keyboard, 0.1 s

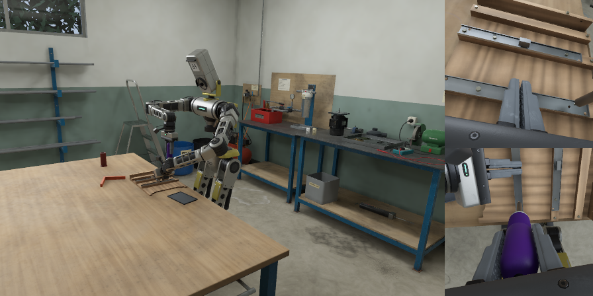R -306 500 1833, -1 100 -1, -71 0 70, 33. L -366 658 1785, -46 62 64, 81 -1 58, 2. Base. Camera 708, 1 25 97, 100 -3 0

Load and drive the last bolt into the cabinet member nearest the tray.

R> f2 x10 L> z4
